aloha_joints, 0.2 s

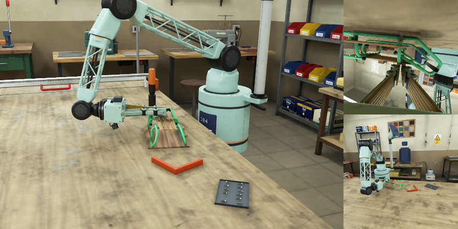R joints 9 62 100 33 104 11, 549 104 101, -75 66 -1, -66 -75 2, 6. Torso joints 9. Base. Camera 1497 1235 547, -64 -71 -30, -75 66 1
[0.155, 1.087, 1.747, 0.579, 1.807, 0.187, 0.03, 0.009, 0.000, 0.000, 0.000]

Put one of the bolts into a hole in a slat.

[0.155, 1.089, 1.746, 0.579, 1.805, 0.186, 0.00, 0.009, 0.000, 0.000, 0.000]
